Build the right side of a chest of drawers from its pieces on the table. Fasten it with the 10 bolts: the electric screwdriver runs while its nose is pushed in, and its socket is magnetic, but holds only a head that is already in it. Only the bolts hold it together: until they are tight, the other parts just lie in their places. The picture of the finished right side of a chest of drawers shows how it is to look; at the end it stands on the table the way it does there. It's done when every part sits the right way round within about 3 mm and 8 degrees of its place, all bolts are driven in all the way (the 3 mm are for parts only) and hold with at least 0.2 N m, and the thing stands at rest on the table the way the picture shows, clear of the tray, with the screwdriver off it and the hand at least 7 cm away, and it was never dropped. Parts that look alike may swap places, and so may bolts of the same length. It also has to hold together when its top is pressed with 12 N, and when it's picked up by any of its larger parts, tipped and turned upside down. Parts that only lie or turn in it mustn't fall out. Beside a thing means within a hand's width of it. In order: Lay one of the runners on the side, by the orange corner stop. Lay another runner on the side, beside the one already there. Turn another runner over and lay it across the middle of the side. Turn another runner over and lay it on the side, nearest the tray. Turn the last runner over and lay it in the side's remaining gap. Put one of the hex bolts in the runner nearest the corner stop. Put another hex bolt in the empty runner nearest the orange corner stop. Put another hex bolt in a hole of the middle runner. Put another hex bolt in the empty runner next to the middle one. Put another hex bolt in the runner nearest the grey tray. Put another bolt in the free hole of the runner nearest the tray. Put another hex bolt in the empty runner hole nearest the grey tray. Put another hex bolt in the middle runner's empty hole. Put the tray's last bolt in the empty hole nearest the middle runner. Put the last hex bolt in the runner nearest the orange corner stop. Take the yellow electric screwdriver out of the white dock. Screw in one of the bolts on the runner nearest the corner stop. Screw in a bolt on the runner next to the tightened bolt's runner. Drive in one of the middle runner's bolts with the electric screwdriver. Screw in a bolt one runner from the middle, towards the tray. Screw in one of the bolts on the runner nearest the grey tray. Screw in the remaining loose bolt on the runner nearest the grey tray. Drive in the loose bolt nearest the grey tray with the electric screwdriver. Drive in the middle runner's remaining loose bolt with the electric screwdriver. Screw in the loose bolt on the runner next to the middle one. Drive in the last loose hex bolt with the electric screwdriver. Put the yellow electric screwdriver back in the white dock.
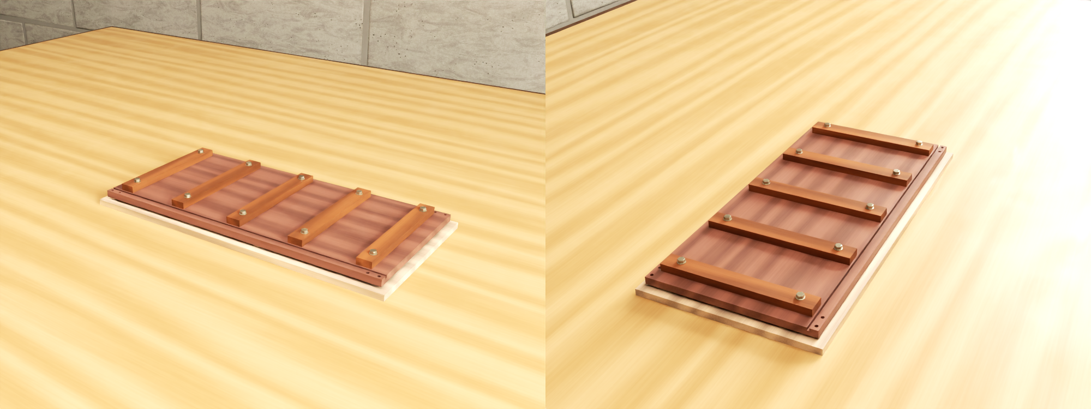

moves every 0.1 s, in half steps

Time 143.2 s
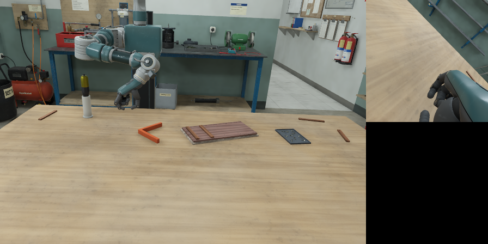C522 R443603533500600494406499466013t517527606i517567607m506543574r490540566l478539559e391545574

Re500520500
R502500502
Re500522502
R502498502
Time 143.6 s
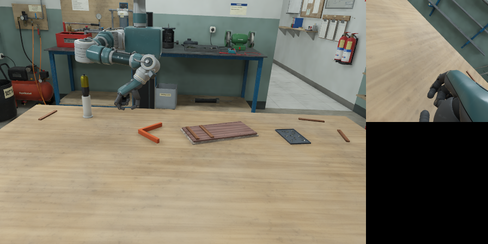C522 R443603533501600494406499466013t517527606i517567607m506543574r490540566l478539559e391548574

hold
hold
hold
hold
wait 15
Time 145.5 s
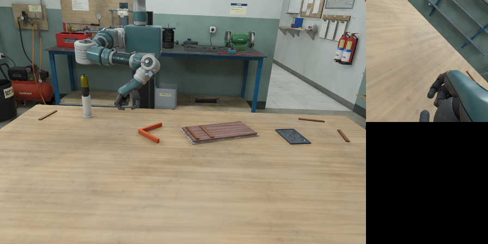C522 R443604533500600494406499466013t517527606i517566607m506543574r490540566l478539559e391549574

R498494500500498500500
R488480495498492500500e482476501
R467462486496482498500
R438452478496466498500
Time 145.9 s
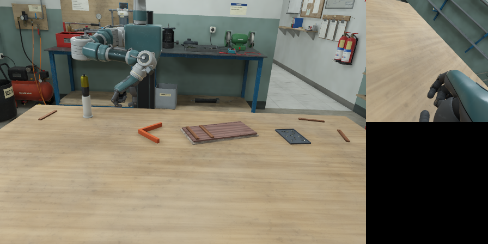C522 R439599531502600493409499458013t517527606i517566607m506543574r490540566l478539559e387545574

R412454472496452496500
R398462473494442494500e361464545
R394472477491438493500
R397480485493438492500
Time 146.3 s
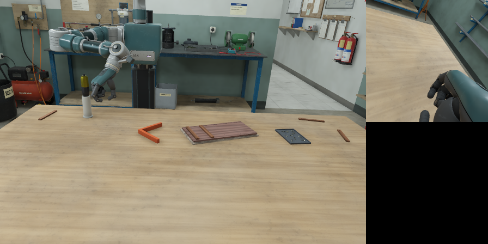C522 R421592525508599491429499430013t517527606i517567607m506543574r490540566l478539559e360539583

R401486489493438492500
R403488490495438492500
R403494494495438492500
R404498500497438492500
